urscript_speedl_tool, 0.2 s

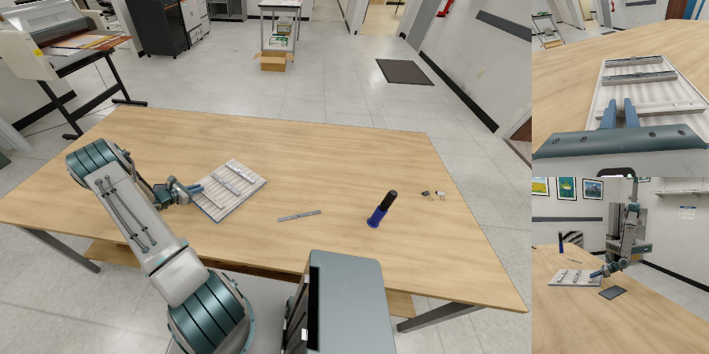R -300 739 628, 60 42 68, 75 0 -66, 14. Base. Head -80 47. Camera 786, 0 73 68, 100 0 0

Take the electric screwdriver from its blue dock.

speedl(in_tool([0.006, -0.001, -0.010, 0.00, 0.00, 0.00]), a=5)
rq_move(206)
set_base([0.000, 0.000, 0.00])
set_head([0.00, 0.00])
